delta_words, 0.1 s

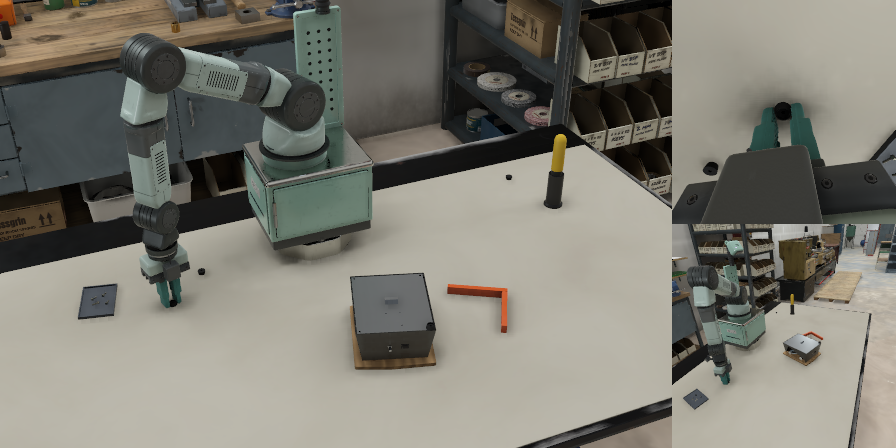R -410 1185 1552, 0 100 0, -82 0 -58, 17. Camera 1198, -2 54 84, 100 3 0

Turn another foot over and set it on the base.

R up 1 tipaway 0 close 5
